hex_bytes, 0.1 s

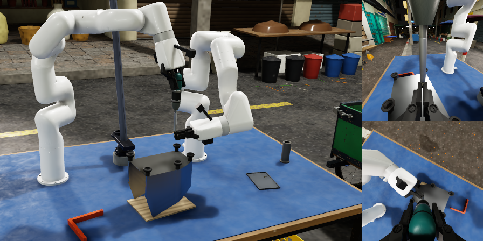R 4 404 1526, 33 92 -22, -57 1 -82, 34. L 29 607 1531, -95 15 -27, -27 0 96, 2. Camera 882, 2 34 94, 100 -5 0

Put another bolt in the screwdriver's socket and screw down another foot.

8007FF8007E5802841FF77FF8098028398087FAFFF
